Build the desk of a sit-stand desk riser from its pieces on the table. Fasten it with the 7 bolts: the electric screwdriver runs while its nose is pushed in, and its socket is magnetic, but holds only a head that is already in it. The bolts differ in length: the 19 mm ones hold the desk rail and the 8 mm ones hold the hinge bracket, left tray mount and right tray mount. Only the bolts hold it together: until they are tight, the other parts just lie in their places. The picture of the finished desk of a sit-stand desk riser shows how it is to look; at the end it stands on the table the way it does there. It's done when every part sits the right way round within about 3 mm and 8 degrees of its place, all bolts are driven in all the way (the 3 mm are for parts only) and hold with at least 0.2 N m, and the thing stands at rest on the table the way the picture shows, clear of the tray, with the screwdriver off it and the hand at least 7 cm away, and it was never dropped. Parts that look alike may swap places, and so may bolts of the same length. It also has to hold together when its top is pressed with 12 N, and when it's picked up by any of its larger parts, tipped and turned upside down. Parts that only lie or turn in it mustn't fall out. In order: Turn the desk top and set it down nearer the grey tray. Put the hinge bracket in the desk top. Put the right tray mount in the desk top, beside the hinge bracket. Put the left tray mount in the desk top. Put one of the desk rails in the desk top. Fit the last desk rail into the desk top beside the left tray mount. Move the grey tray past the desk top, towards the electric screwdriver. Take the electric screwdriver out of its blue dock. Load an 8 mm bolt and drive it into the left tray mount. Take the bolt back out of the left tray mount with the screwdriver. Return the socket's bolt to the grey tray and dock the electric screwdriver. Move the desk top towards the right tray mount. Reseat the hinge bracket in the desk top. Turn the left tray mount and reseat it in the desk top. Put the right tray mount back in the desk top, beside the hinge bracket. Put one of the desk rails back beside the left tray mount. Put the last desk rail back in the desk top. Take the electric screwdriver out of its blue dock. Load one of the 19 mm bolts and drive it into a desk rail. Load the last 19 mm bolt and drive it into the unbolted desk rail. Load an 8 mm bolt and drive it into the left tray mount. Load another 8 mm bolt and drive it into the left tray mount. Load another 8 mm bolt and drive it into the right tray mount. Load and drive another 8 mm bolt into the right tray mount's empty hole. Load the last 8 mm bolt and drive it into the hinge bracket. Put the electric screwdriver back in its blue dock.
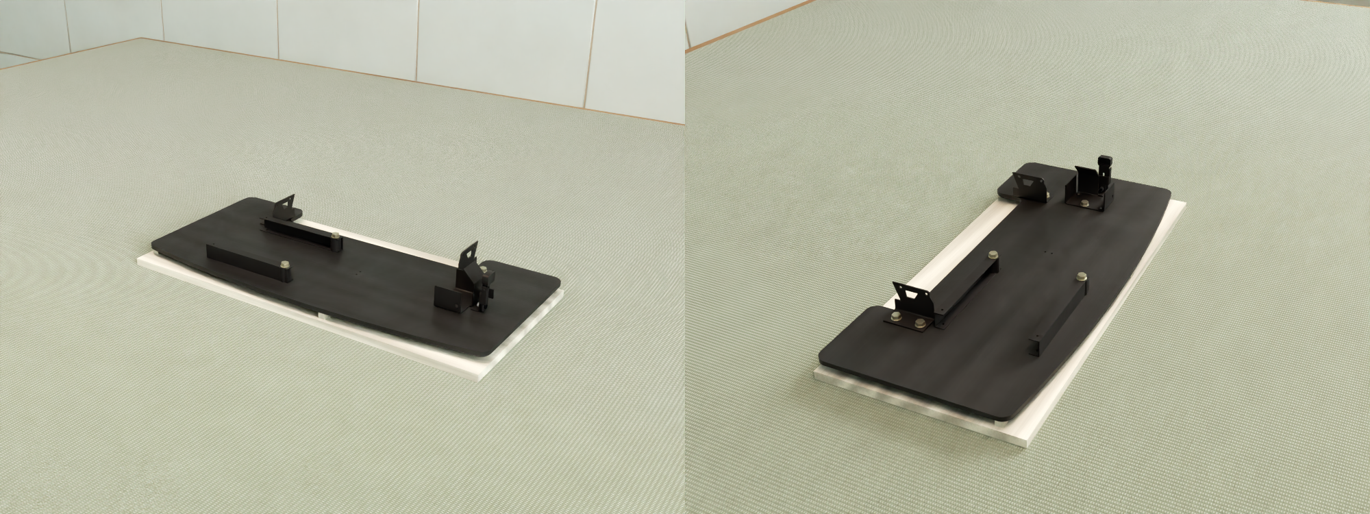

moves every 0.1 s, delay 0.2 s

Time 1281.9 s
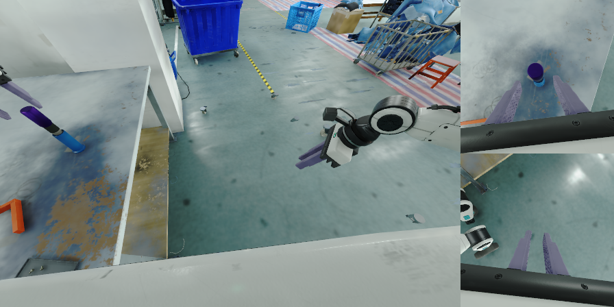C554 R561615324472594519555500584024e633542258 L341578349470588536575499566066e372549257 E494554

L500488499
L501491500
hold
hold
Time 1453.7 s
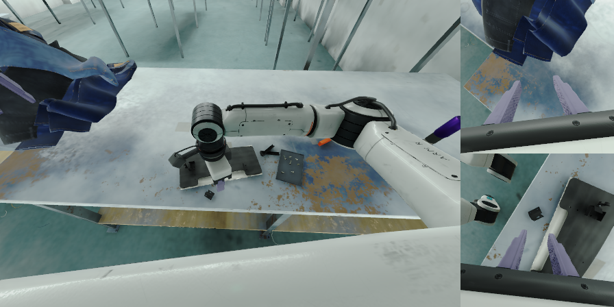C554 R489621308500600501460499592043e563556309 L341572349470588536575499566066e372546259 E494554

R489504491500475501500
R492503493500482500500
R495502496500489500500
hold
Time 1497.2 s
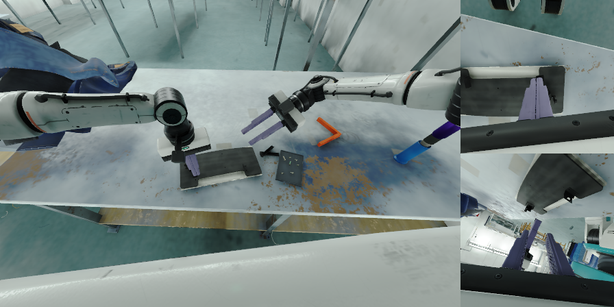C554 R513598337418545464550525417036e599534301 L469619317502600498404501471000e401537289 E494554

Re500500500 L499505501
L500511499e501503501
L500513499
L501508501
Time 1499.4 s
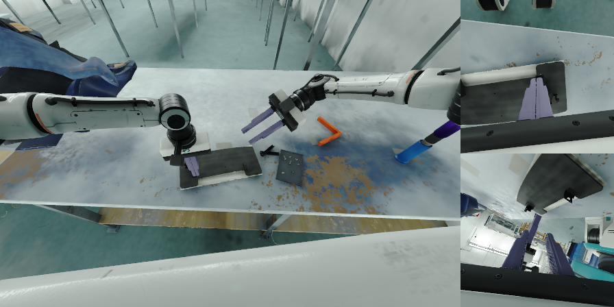C554 R513597337418545464550525417036e599534301 L469623318499600499402499480000e402537290 E494554

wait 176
L500504500
L500511501501500499500
L500514501
L500512501
L501508501
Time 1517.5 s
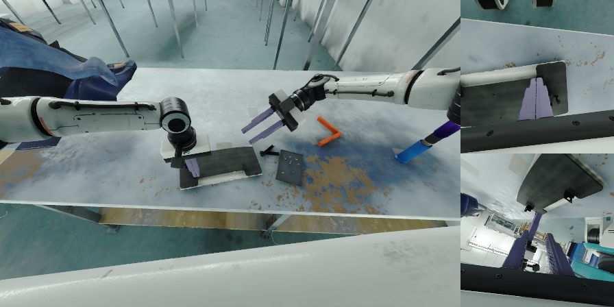C554 R513597337418545464550525417036e599534301 L469625318500600500402500480000e402538290 E494554

L500505500
L500503500
L500503500
hold
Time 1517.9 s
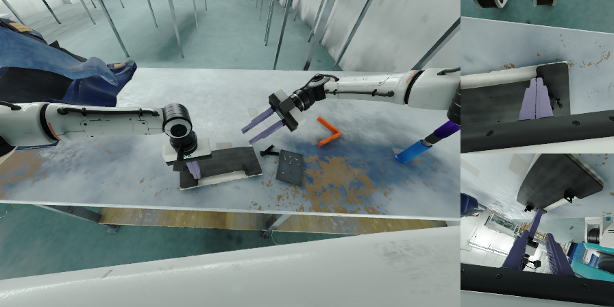C554 R513597337418545464550525417036e599534301 L469629319500600500402500480000e402541290 E494554

L500502499
hold
hold
hold
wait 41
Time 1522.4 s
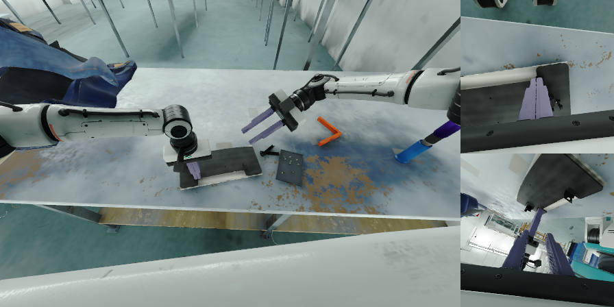C554 R513597337418545464550525417036e599534301 L469630319500600500402500480000e402541290 E494554

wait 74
L500502500500500501514
L500502500500500501509
hold
hold
hold
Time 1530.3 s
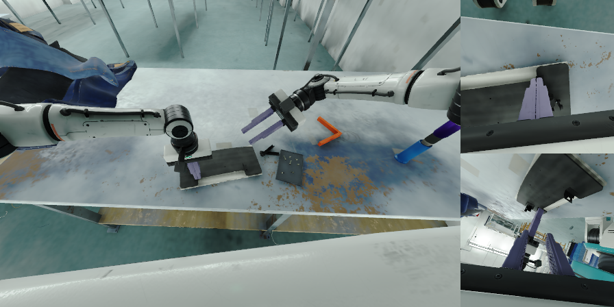C554 R513597337418545464550525417036e599534301 L469630319499600500402499480000e403541290 E494554

hold
hold
L500497500
L499493500
L499489500
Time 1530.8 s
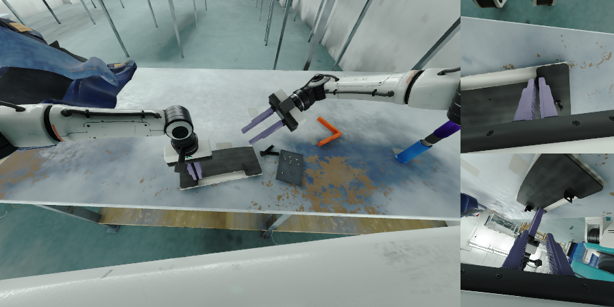C554 R513597337418545464550525417036e599534301 L469630318499600500402499480008e403541290 E494554

L500486500
L500480500
L499473499
L499473499e497484498
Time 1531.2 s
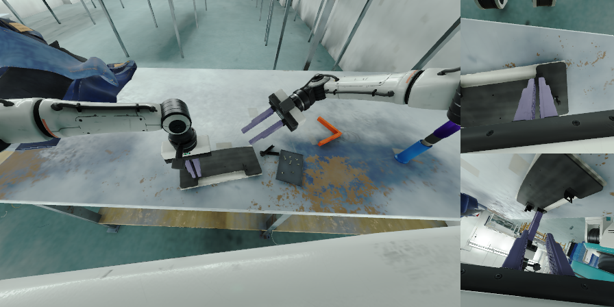C554 R513597337418545464550525417036e599534301 L469626318499600500402500480008e402539290 E494554

L500479500
L501489500
hold
L500499500
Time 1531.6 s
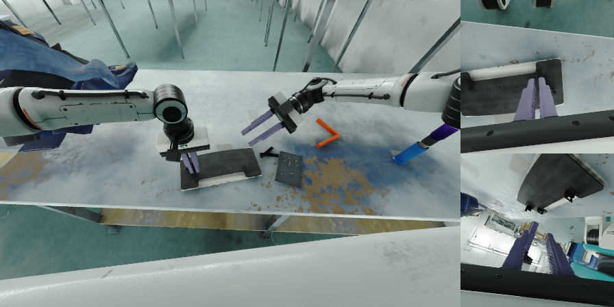C554 R513599337418545464550525417036e599536301 L469617318499600501402500480008e401536290 E494554

hold
hold
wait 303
R504504502502500496500
R511510506505500491503
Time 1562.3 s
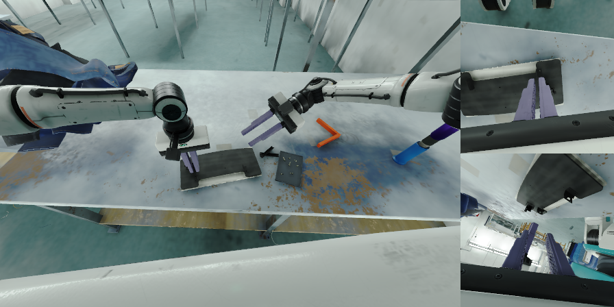C554 R513599337418545464550525417036e599536301 L469616318499600500402499480008e401535289 E494554

R518516510509501485500e504487497
R524522513512501479506e504484496
R528525515513501475500e504484497 Le500498500
R530525516514501473500e502484498
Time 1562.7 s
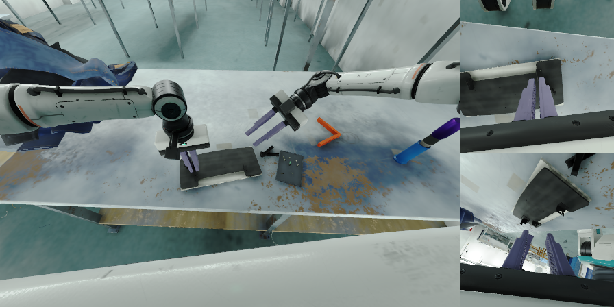C554 R519603340427561470553524419037e600530300 L469615318499600500402499480008e401534289 E494554

R533526516515500473500e500486499
R534526517515500473500e499491499
R533522518515501474500e497494501
R531520517515500475505e495498503
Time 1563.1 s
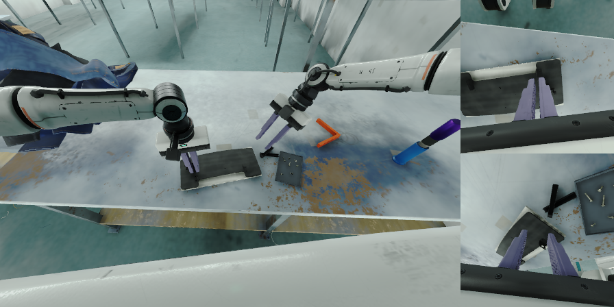C554 R533616347458590487561518423042e601526299 L469616318499600500402499480008e401536289 E494554

R525516514512500479500e493499504
R518512510508501485500
R511506506505500491500e496501502
R504502502502500497497
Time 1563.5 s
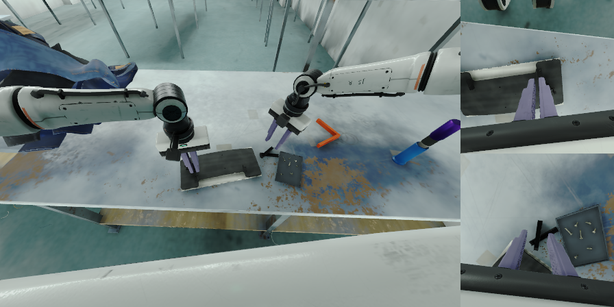C554 R545624353490599505566511425046e599525300 L469617318499600500402499480008e401536289 E494554

R501501500
R500500501500500500500
R500500500500500500507
hold
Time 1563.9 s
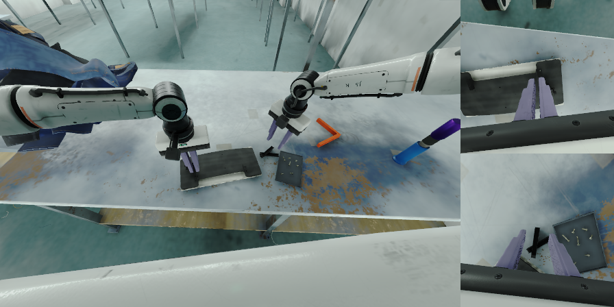C554 R547625354495600508566510425047e598525301 L469616318499600500402499480008e401535289 E494554

hold
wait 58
R500502500500499500480
R500509501
R500516501
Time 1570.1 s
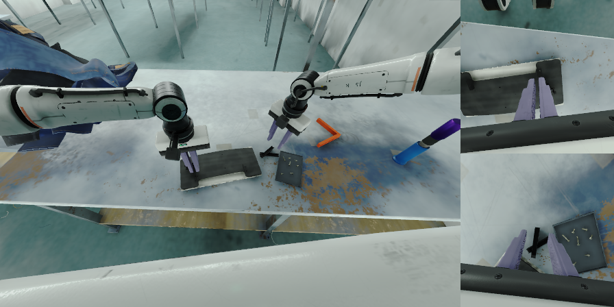C554 R547625354494600508566510425044e598525301 L469616318499600500402499480008e401535289 E494554

R499517501
R499513501
R500510501
R500509501
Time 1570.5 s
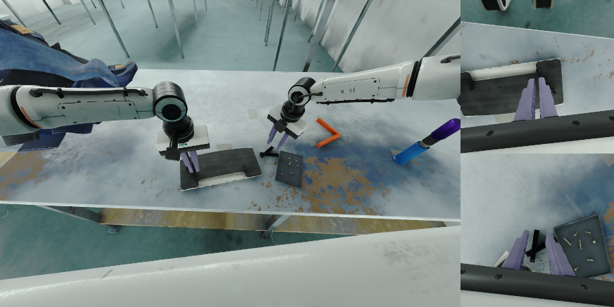C554 R546630355494600508567510426025e597528302 L469616318499600500402499480008e401535289 E494554

R499507500
R500505500
hold
R500501500
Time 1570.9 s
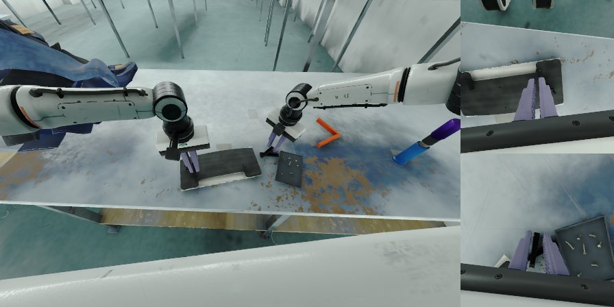C554 R546634355494600508567510426024e596530302 L469616318499600500402499480008e401535289 E494554

R500500500500500500476
hold
hold
hold
hold
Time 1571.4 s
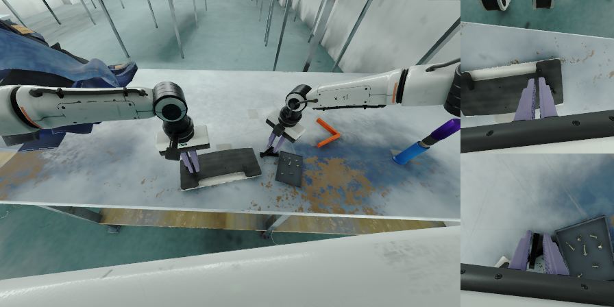C554 R546635355494600508567510426024e595531303 L469616318499600500402499480008e401535289 E494554

hold
hold
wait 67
L501500500500500499508
R500493500 L503498502503499496500
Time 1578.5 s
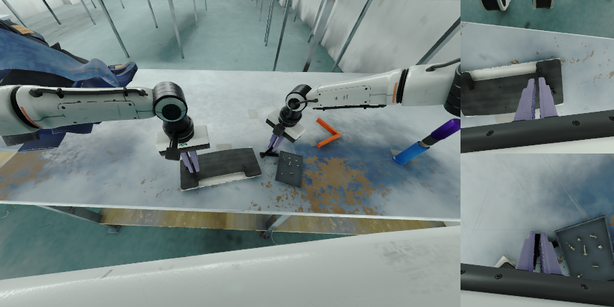C554 R546635355494600508566510426010e595531303 L469616318499600500402499480008e401535289 E494554

R500483499 L505494504506498492522
R496475496498504501500 L509490506510496487500
R490471493494509502500 L513487508514494483515
R483477487490516504500e493490502 L515485509516493480500
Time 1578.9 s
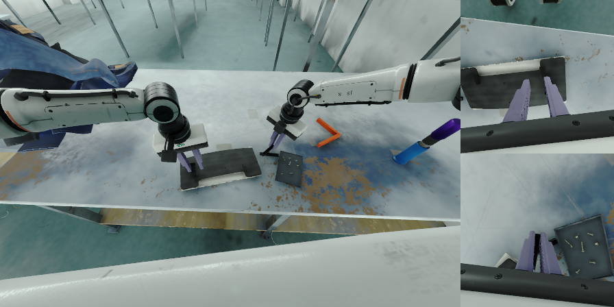C554 R546630355494600508566510425010e596529302 L470614319508599507403509478030e398536287 E494554

R475487482486522506500 L516484509517493478500e470510472
R471493480484525507500 L515483509517493478500
R469494481484525507500 L514482510517493478500
R469496480484525507500 L514489511514494482500
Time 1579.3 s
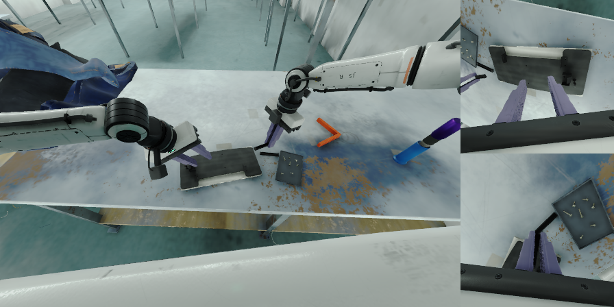C554 R539621349489599496547502412010e594524302 L476608323532590529412539474044e385539277 E494554

R468495481485525508500 L513496511510496487500
R469495481485525508500 L511503510506498493500
R469494481484526508500 L508507509
R469494482484526507500 L505506505
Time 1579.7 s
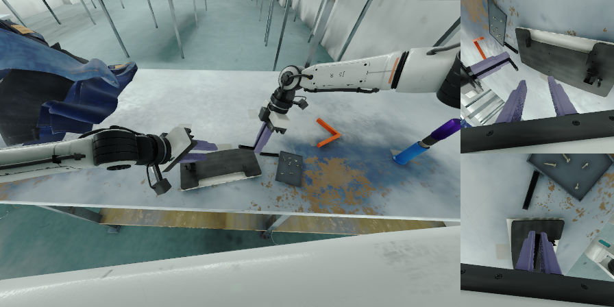C554 R525619341474594480511482402010e591528304 L482604327550571549428566478044e379547268 E494554

R468493482485525508500
R467492483485525508500 L500500500
R468493483484525508500e507504497
R470494485485525507500
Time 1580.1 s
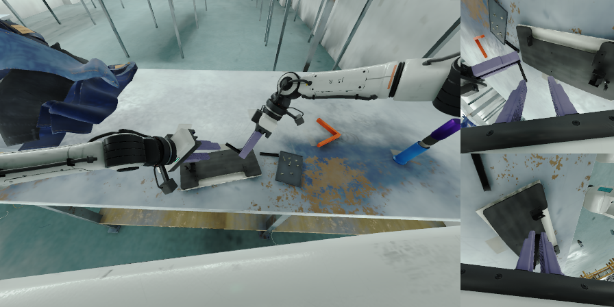C554 R509616332451583473473456414010e593531304 L485606329551569551430568479044e380550270 E494554

R472495486486524507500
R478496488488519506500
R485496492492513504500
R492498496496507502500
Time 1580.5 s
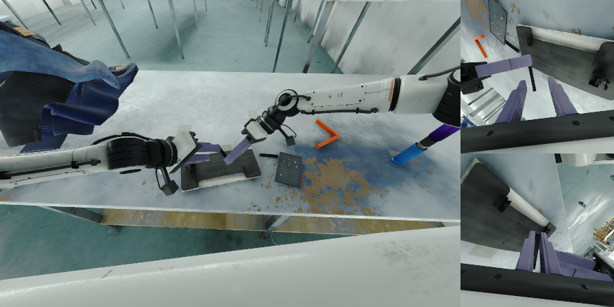C554 R497616326435572476453437438010e596535303 L485608330551569551430568479044e380551270 E494554

hold
hold
R500500500
hold
hold
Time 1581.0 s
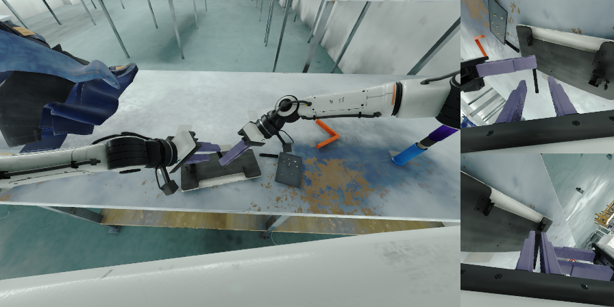C554 R493615324430568479448431449010e597536302 L485608330551569551430568479044e380551270 E494554

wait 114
L500500500500500500474
L502501501500501500500
L504502503501502501472
L504503504
L504504503501501501500
L505505503
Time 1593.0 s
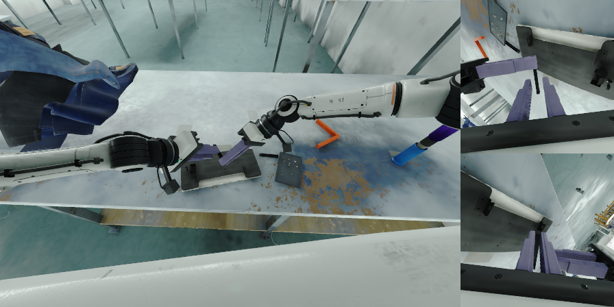C554 R493615324430568479448431449010e597536302 L485608330552569551429568481023e381551270 E494554

L505506505
L504506505
L504505504
L503504503
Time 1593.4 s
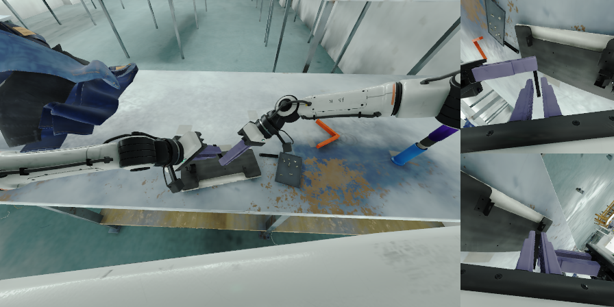C554 R493615324430568479448431449010e597536302 L488611332552569551428567482016e383553272 E494554

L502503503
hold
hold
L500500500500500500484
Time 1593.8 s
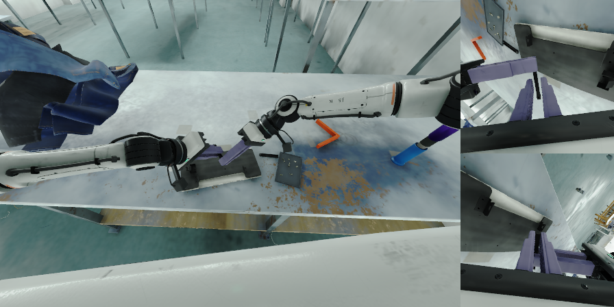C554 R493615324430568479448431449010e597536302 L489612334552569551428567482016e385554274 E494554

hold
hold
hold
hold
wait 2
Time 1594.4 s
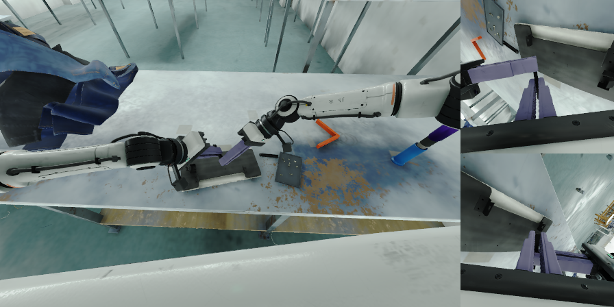C554 R493615324430568479448431449010e597536302 L489612334552569551428567482006e385554274 E494554

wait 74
R500500500500500500514
R500500500500500500506
hold
hold
R502498500
R508493502
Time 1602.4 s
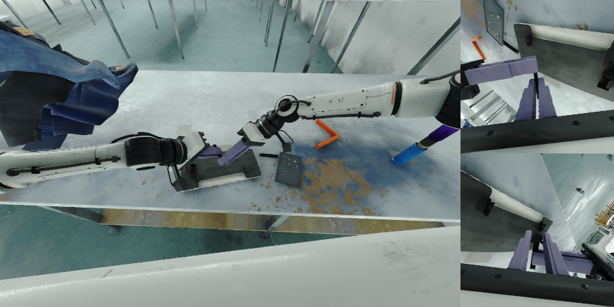C554 R493615324430568479448431449024e597536302 L489612334552569551428567482006e385554274 E494554

R516489503
R528488503
R538488503 L501500500499499500500
R543488502 L502502500496494500500
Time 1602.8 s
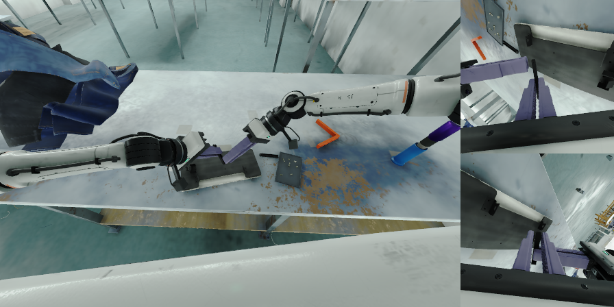C554 R497612325430568479448431449016e600534300 L489612334552569551428567482006e385554274 E494554

R544488501 L503505500492489501500
R543489501 L504508500488483502500
R542490501 L505510500486478502500
R542491501e518496480 L506511500484476502500
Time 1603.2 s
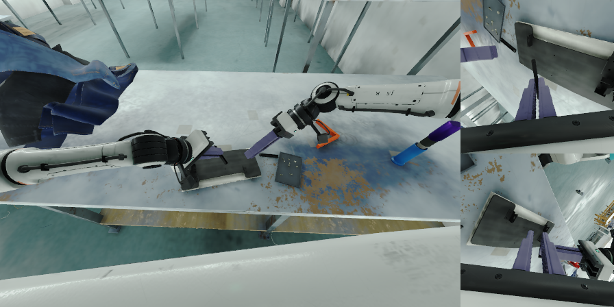C554 R517606326430568480448431449016e612533291 L490614334545574550431564467006e387555276 E494554

R540492501 L506511499483475502500
R530494501 L507511498483475502500
R519496502 L508511498484475502500
R509497502 L508510498484475502500
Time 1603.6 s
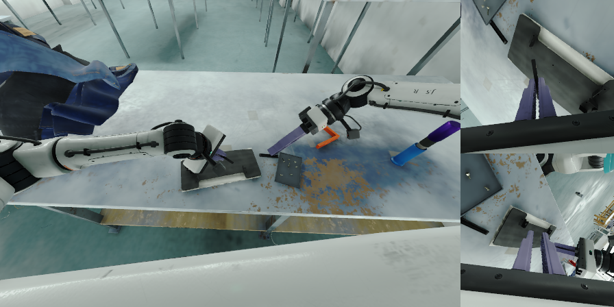C554 R535603326430568480448431449016e621532281 L492619333525587543448550430006e401558286 E494554

L507510497483475501500
L508510496483475501500
L509510496484476502500
L508509497485477502500
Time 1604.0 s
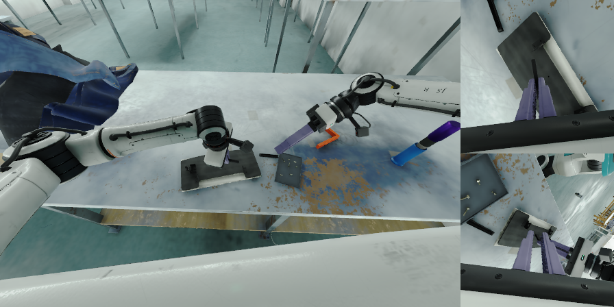C554 R539602326430568479448431449016e623532279 L496624332509596526480527406006e417560292 E494554

L507507497486478501500
L506505498489483501500
L504504498493490501500
L502502499497495500500
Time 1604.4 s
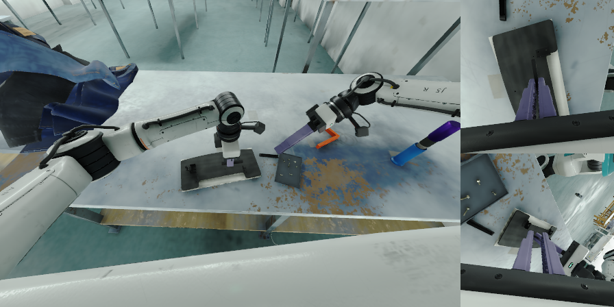C554 R538602326430568479448431449016e622532279 L500627330501600504513504401006e431562294 E494554

L501500500
hold
hold
hold
hold
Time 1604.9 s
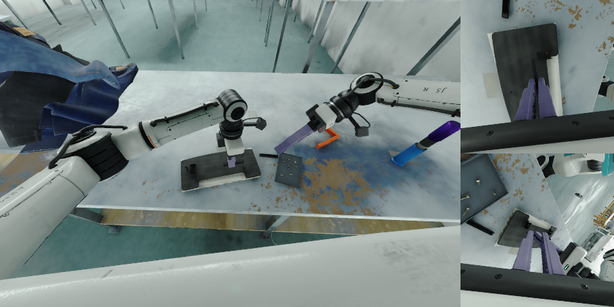C554 R538602326430568479448431449016e622532279 L501628330500600500520500402006e435563294 E494554

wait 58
L500501500
L500506500
L501512501
L501513501
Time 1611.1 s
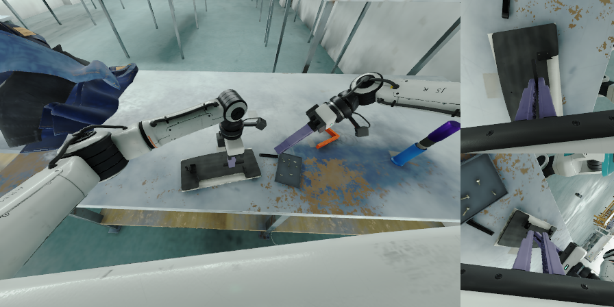C554 R538602326430568479448431449016e622532279 L501628330501600500520500402006e435563294 E494554

L501511500
L501508500500500500500
L500505500
L500503500e500497502
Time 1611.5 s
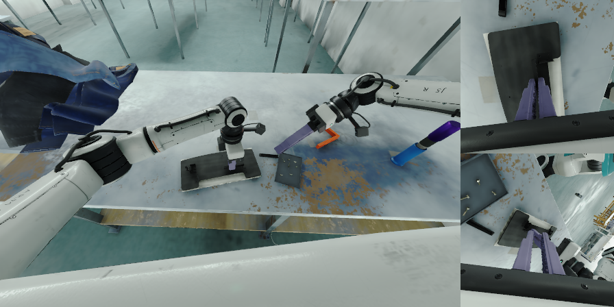C554 R538602326430568479448431449016e622532279 L501633330500600500520500402006e435565294 E494554

L500502500
L500501501
L500501500
L500501500
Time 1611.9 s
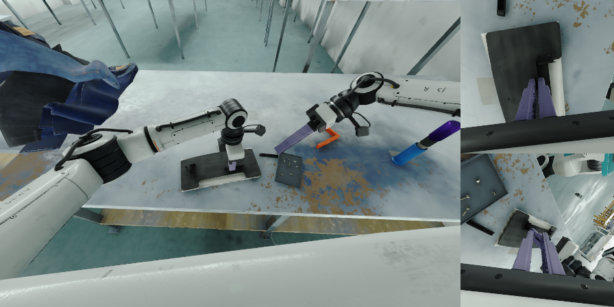C554 R538601326430568479448431449016e622532279 L501634330500600500520500402006e436564294 E494554

hold
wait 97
L500501500500500501514
L500501500500500501509
hold
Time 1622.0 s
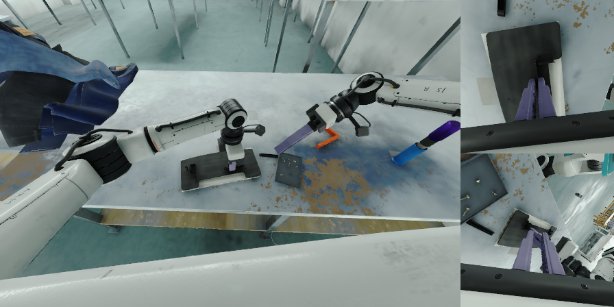C554 R538601326430568479448431449016e622532279 L501634330501600500520499402006e436564294 E494554

hold
hold
hold
L500499500
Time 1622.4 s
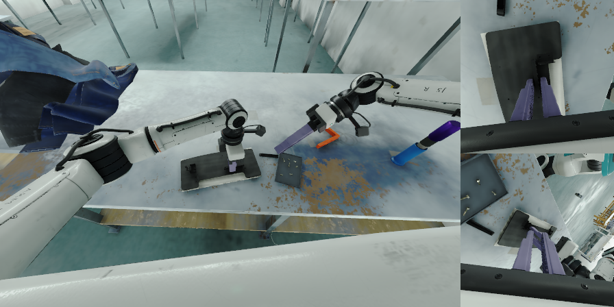C554 R538601326430568479448431449016e622532279 L501635330500600500520500402015e436564294 E494554

L500496500
L500491500
L499487501
L499484501
L499477500
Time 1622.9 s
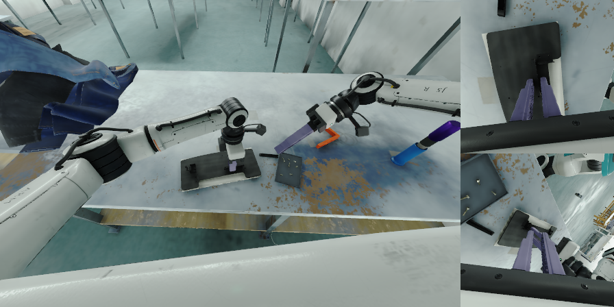C554 R538601326430568479448431449016e622532279 L501633330500600500520500402015e436564294 E494554

L500473500
L500476500
L501483499
L501492500
